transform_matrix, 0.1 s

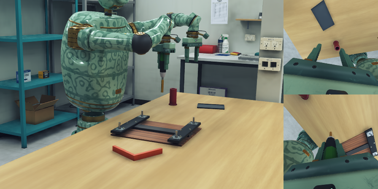R 385 44 245, -1 -1 -100, 96 -30 -1, 30. L 440 310 258, 0 0 -100, -42 -91 0, 60. Base. Camera 1163 -1779 502, -43 88 -20, 90 44 2
right matrix: 0.296 0.955 -0.008 0.385 0.955 -0.296 -0.009 0.044 -0.011 -0.005 -1.000 0.245; gripper: 0.030
left matrix: 0.906 -0.423 0.000 0.440 -0.423 -0.906 -0.003 0.310 0.001 0.003 -1.000 0.258; gripper: 0.060
base: 0.000 0.000 0.000

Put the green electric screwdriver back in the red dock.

right matrix: 0.211 0.978 -0.006 0.360 0.977 -0.211 -0.006 0.081 -0.008 -0.005 -1.000 0.246; gripper: 0.000
left matrix: 0.906 -0.423 0.000 0.440 -0.423 -0.906 -0.004 0.310 0.002 0.004 -1.000 0.258
